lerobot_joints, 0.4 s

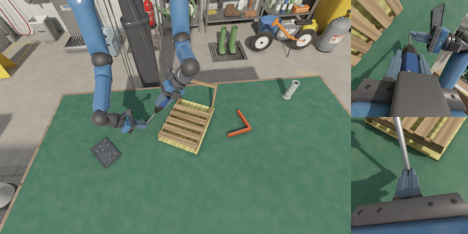R joints 12 10 74 45 -94 77, 482 -140 58, 0 72 -69, 100 0 0, 2. L joints -14 11 98 39 -97 22, 482 -25 183, -2 -64 -77, 0 -77 64, 34. Torso joints 732. Base. Camera 1006 -95 802, -56 14 -81, 33 94 -6
{"right_j1.pos": 11.9, "right_j2.pos": 9.8, "right_j3.pos": 73.7, "right_j4.pos": 44.8, "right_j5.pos": -93.9, "right_j6.pos": 77.1, "right_grip.pos": 2, "left_j1.pos": -13.5, "left_j2.pos": 11.0, "left_j3.pos": 97.9, "left_j4.pos": 39.4, "left_j5.pos": -97.0, "left_j6.pos": 22.3, "left_grip.pos": 36, "t1.pos": 732.4, "forward.pos": 0.0, "left.pos": 0.0, "turn_left.pos": 0.0}

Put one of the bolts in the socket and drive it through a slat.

{"right_j1.pos": 11.9, "right_j2.pos": 9.8, "right_j3.pos": 73.6, "right_j4.pos": 44.8, "right_j5.pos": -93.8, "right_j6.pos": 77.0, "right_grip.pos": 10, "left_j1.pos": -13.5, "left_j2.pos": 11.0, "left_j3.pos": 97.9, "left_j4.pos": 39.5, "left_j5.pos": -97.2, "left_j6.pos": 22.4, "left_grip.pos": 26, "t1.pos": 732.5, "forward.pos": -0.1, "left.pos": -0.1, "turn_left.pos": 0.0}
